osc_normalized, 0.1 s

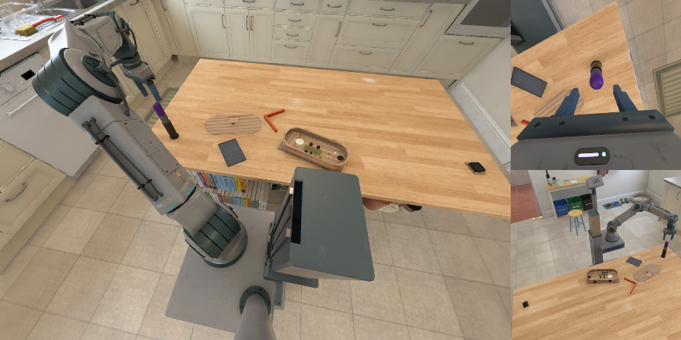R 462 -460 239, -1 0 -100, 95 -32 0, 64. Base. Head -80 58. Camera -65 82 668, 9 -52 -85, -99 -17 0

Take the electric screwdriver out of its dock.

[0.000, 0.000, -0.025, 0.000, 0.000, 0.000, -0.17, 0.000, 0.000, 0.000, 0.000, 0.000]
